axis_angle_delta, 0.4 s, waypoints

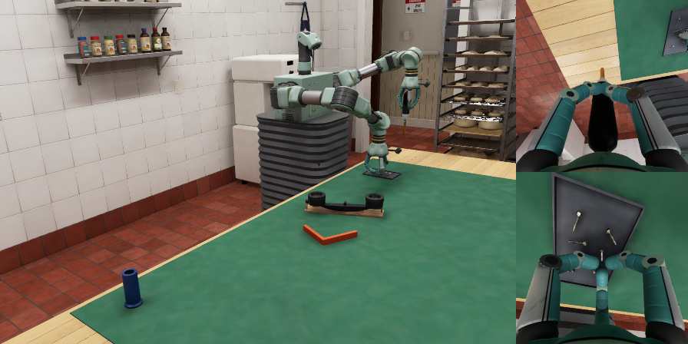R 441 -19 10, 0 0 -100, -25 -97 0, 12, tips 0 -14 132, 12 7 132, -12 7 133. L 441 300 269, 0 -1 -100, 33 -94 1, 18, tips 0 5 145, 4 -4 145, -34 -21 146. Base. Camera 1369 -1873 671, -64 71 -30, 75 66 -5

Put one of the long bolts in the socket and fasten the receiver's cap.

right position: 0.0 0.0 -1.0; rotation: -0.31 0.43 -0.85 0.6; gripper: 1.1; thumb: 0.0 0.0 0.0; index: 0.0 0.0 0.0; middle: 0.0 0.0 0.0
left position: 0.0 -0.1 0.2; rotation: 0.15 0.99 0.00 0.1; gripper: 2.0; thumb: 0.0 -2.6 -1.9; index: -3.1 1.9 -3.1; middle: 3.7 2.2 -1.9
base: 0.0 -0.1 0.0
